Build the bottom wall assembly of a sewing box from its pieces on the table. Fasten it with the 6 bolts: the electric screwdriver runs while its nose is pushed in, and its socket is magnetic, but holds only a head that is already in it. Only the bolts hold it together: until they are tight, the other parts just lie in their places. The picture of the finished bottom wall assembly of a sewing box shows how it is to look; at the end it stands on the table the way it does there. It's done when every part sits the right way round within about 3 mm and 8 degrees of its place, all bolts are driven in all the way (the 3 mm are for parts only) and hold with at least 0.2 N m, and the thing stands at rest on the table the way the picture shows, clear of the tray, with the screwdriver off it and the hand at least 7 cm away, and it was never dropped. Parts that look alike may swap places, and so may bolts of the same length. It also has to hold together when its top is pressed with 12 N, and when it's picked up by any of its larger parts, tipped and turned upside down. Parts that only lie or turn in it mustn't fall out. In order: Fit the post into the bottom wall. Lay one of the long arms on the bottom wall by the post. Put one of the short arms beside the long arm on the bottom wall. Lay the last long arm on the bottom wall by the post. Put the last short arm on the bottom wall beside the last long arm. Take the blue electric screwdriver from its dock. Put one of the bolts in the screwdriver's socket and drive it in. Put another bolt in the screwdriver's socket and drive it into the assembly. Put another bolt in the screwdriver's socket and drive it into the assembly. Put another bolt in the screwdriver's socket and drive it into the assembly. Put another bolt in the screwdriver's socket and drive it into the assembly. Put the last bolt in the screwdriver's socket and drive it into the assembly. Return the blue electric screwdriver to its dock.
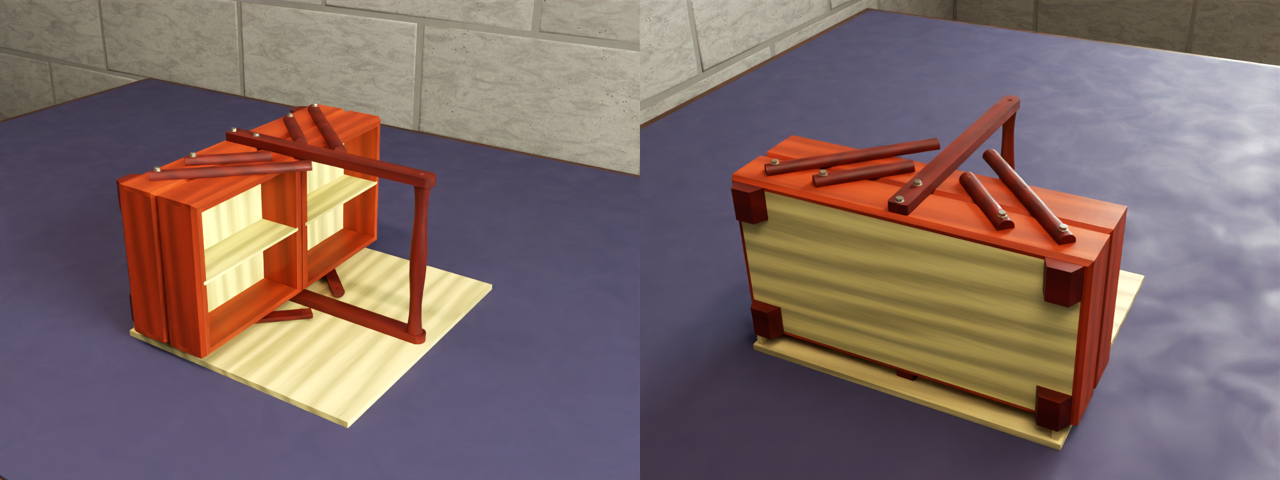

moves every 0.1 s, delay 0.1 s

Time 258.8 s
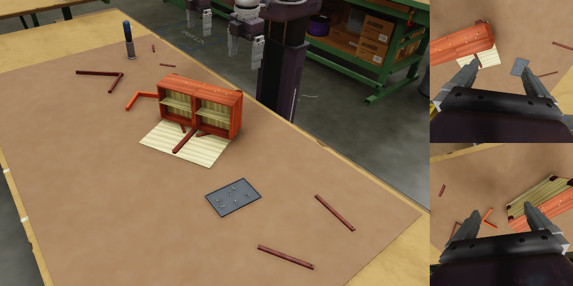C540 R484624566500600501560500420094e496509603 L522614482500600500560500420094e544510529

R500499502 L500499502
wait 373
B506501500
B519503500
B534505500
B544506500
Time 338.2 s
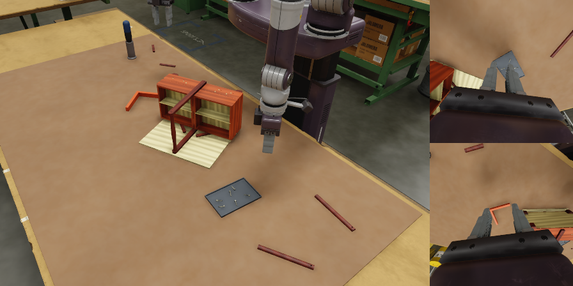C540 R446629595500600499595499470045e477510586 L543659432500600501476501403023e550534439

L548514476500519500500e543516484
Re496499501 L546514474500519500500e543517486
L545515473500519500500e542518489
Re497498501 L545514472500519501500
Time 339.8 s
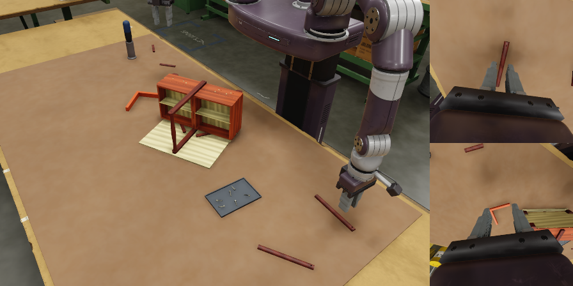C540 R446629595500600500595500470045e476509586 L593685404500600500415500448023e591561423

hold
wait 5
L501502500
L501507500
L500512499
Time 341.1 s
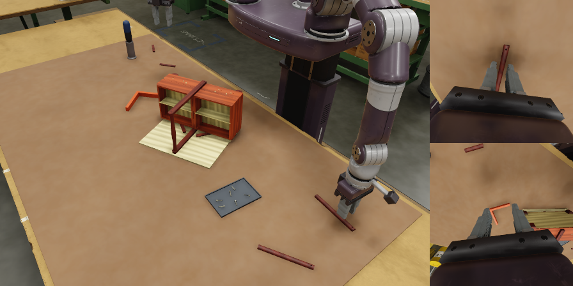C540 R446629595500600499595500470045e476509586 L593692403500600501415500448023e591568423

L500511500
L500508501
L501506501
L501503500
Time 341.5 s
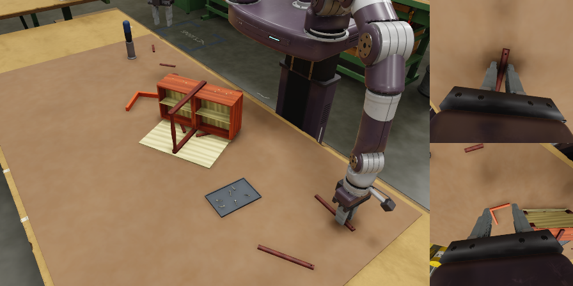C540 R446629595500600500595500470045e476509586 L593698403500600501415500448023e591574422

L501501500
hold
hold
hold
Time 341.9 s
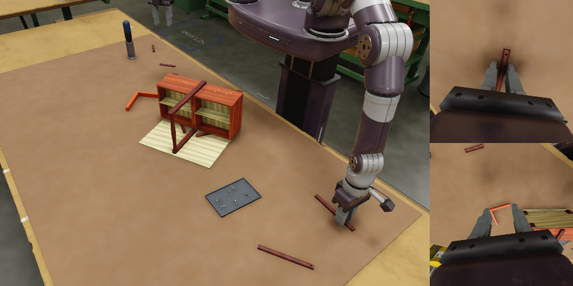C540 R446629595500600499595500470045e476509586 L593699403500600500415500448023e591575423

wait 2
L501499500
L501498500
hold
L500498500
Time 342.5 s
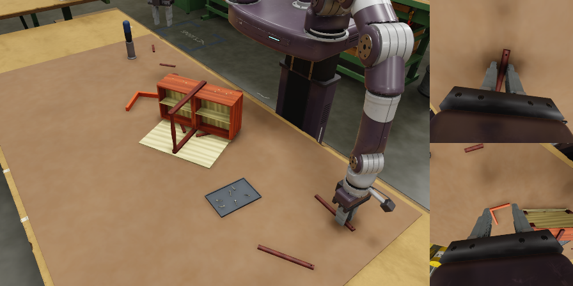C540 R446629595500600500595500470045e476509586 L593698403500600500415500448023e591574423

hold
hold
hold
L501499501500500500497
L501499501500500500496
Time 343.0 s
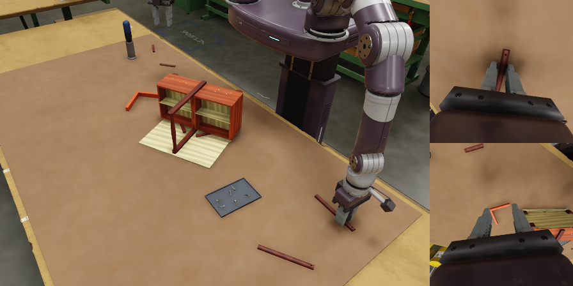C540 R446629595500600500595500470045e476509586 L593698403500600500415500448023e591574422

L500499500500500500508
L500500500500500500497
hold
L501499501500500500497
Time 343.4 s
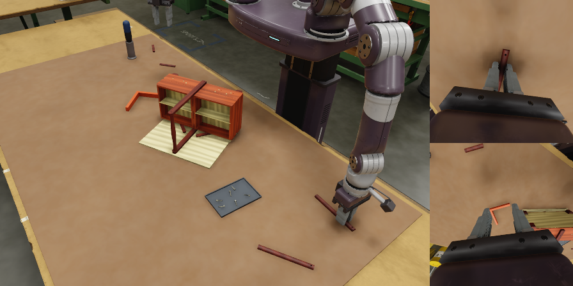C540 R446629595500600500595500470045e476509586 L593698403500600501415500448016e591574422

hold
L500499501500500500497
hold
hold
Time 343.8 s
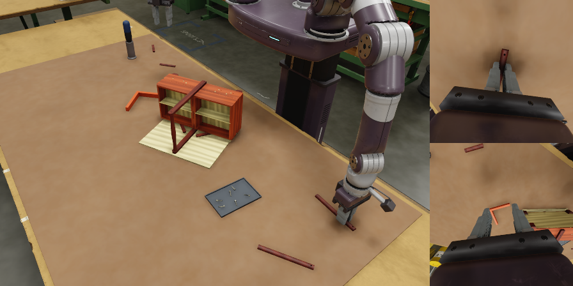C540 R446629595500600500595500470045e476509586 L593698403500600501415501448013e591574422

hold
L501499500
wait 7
L500497501499500500494
L500488501499500500494
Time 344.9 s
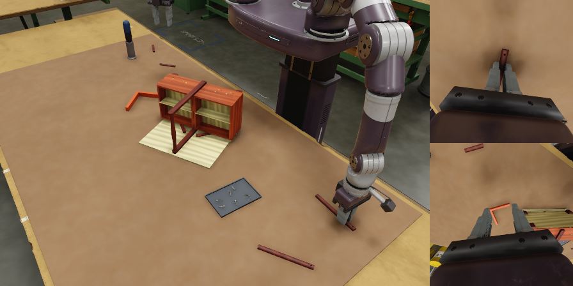C540 R446629595500600500595500470045e476509586 L593698403500600500415500448013e591574423

L498477502500499500494
L492467505501496500500
L485464510501491501500
L474469517501484501500
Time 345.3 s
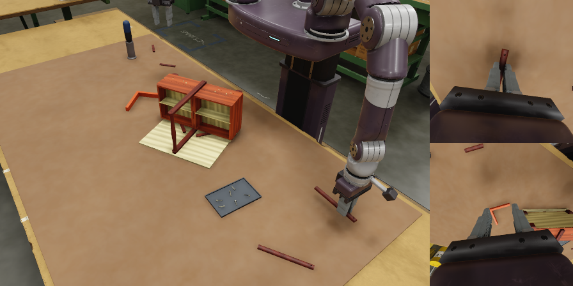C540 R446629595500600500595500470045e476509586 L591687404500600500417500444012e589565423

L464476522501478500500
L460480525501476500500
L459481527501476501500
L458481527500477501500e464480517
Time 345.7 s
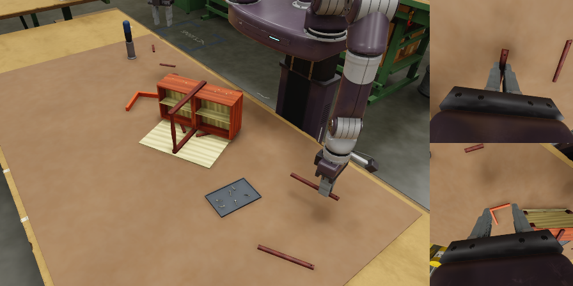C540 R446629595500600500595500470045e476509586 L573676415500600500442500419012e575550427

L457480526500478500500e463481524
L457480525501479500500e465482529
L458480525501479500500
L459481524501479500500e468483527
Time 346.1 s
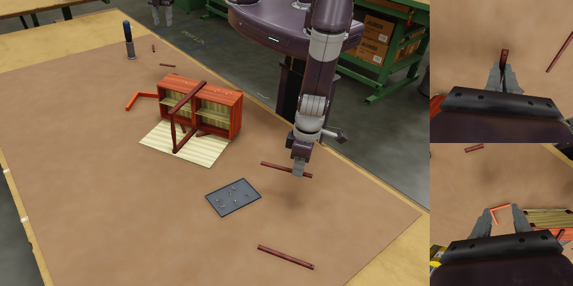C540 R446629595500600500595500470045e477510586 L557669424500600499466499406012e563544434

Re497498501 L458481524501480500500
L457480524501480500500e470483529
L456479524501480500500
L458481527501479500500
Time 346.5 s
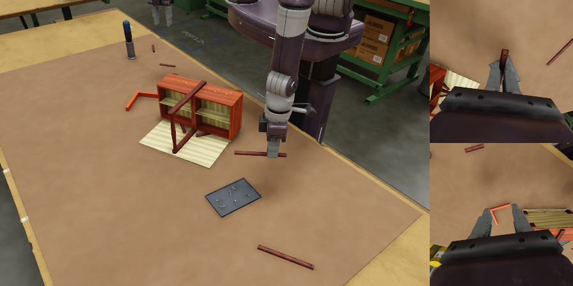C540 R446629595500600500595499470045e477510586 L537660435501600499500499400012e546535448

L460480530501479501500
L464480534501479501500
L468480537501479501500
L472481539501479500500
